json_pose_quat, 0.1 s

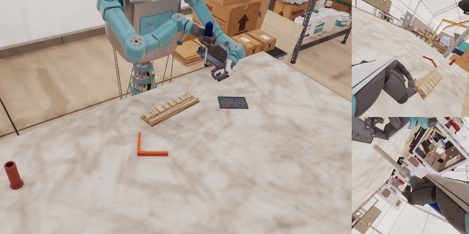R 516 61 335, 95 -31 -5, 31 95 -2, 0, tips 37 64 103, 19 34 73, 5 33 72. L 466 134 105, -33 -85 -40, -94 31 11, 0, tips 18 -40 106, 19 -52 108, 7 -44 70. Base. Camera 1548 -922 1060, -61 47 -64, 57 82 6
{"right": {"position": [0.516, 0.061, 0.335], "rotation": [0.681, 0.107, 0.716, -0.114], "gripper": 0.000, "thumb": [0.037, 0.064, 0.103], "index": [0.019, 0.034, 0.073], "middle": [0.005, 0.033, 0.072]}, "left": {"position": [0.466, 0.134, 0.105], "rotation": [0.468, 0.515, -0.661, 0.281], "gripper": 0.000, "thumb": [0.018, -0.040, 0.106], "index": [0.019, -0.052, 0.108], "middle": [0.007, -0.044, 0.070]}, "base": [0.000, 0.000, 0.000]}

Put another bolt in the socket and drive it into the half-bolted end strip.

{"right": {"position": [0.509, 0.072, 0.338], "rotation": [0.679, 0.097, 0.720, -0.106], "thumb": [0.035, 0.066, 0.102], "index": [0.022, 0.047, 0.055], "middle": [0.005, 0.044, 0.057]}, "left": {"position": [0.471, 0.127, 0.121], "rotation": [0.515, 0.482, -0.583, 0.402], "thumb": [0.018, -0.042, 0.105], "index": [0.020, -0.051, 0.107]}}
